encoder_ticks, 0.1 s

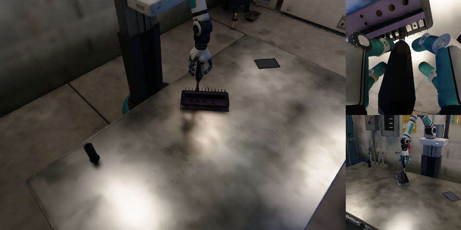R joints 16 41 109 0 30 -160, 540 -132 199, 0 0 -100, -81 59 0, 53, tips 0 -35 146, 32 -11 146, 20 28 147, -20 28 146, -33 -11 146. Torso joints 832. Base. Camera 1103 -917 973, -45 47 -76, 73 69 -1
2225,2510,3292,2053,2388,228,53,0,-35,146,32,-11,146,20,28,147,-20,28,146,-33,-11,146,832,0,0,2048

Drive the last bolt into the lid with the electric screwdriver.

2224,2511,3290,2053,2390,229,37,0,-25,146,23,-7,146,14,20,147,-14,20,147,-24,-8,146,832,0,0,2048
